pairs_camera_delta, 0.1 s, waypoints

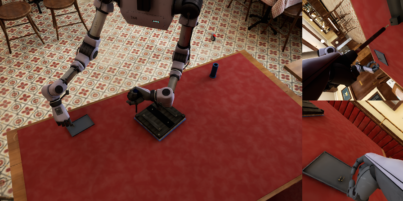R -487 135 1393, 0 64 77, 51 66 -54, 5, tips 16 32 108, 22 61 109, 5 44 74, -11 40 66, -27 37 60. L -136 9 1285, -84 44 -32, 53 58 -62, 0, tips 34 -64 103, 21 -39 66, 5 -38 67, -11 -33 62, -26 -31 59. Base. Camera 1205, 0 -64 -77

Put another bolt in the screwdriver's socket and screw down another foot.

R: position x=+0 y=+4 z=+5 rotation rx=-0.3 ry=-0.4 rz=+0.0 grip=+1 thumb thumb_x=+0 thumb_y=+0 thumb_z=+0 index index_x=+0 index_y=+0 index_z=+0 middle middle_x=+0 middle_y=+0 middle_z=-1 ring ring_x=+0 ring_y=+0 ring_z=-1 little little_x=+0 little_y=+0 little_z=+0 | L: position x=+0 y=+1 z=+2 rotation rx=+0.1 ry=+0.2 rz=-0.2 thumb thumb_x=+0 thumb_y=+0 thumb_z=-1 index index_x=-1 index_y=-7 index_z=-7 middle middle_x=+3 middle_y=-8 middle_z=-11 ring ring_x=+1 ring_y=-9 ring_z=-8 little little_x=+0 little_y=-10 little_z=-12 | base forward=+0 left=+0 turn_left=+0.0
